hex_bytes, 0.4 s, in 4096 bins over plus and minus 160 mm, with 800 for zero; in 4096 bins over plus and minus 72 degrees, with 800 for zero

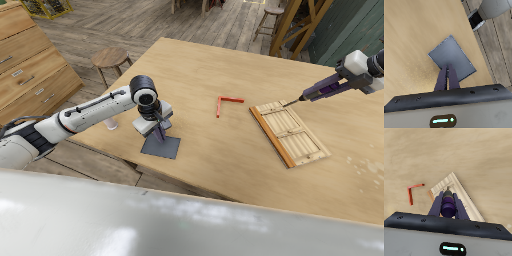R 461 376 400, -24 91 33, 83 37 -42, 29. L -126 505 278, 0 100 0, -65 0 -76, 6. Base. Camera 531, 0 84 55, 100 0 0

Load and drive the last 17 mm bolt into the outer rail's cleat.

800800800800800800FFF80980D87E8017FF766D5A800800800
